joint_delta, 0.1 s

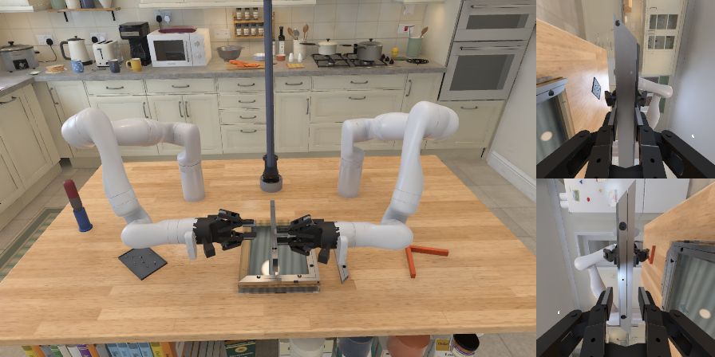R joints -25 66 -29 101 -69 70 67, 520 -77 191, 0 100 0, 1 0 -100, 36. L joints -13 65 -20 95 -80 75 -113, 551 22 189, 0 -100 0, 0 0 100, 23. Camera 1246 -22 798, -86 1 -52, 2 100 -2

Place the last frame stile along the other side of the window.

R524505487504476476512500 L500500500500500500500477
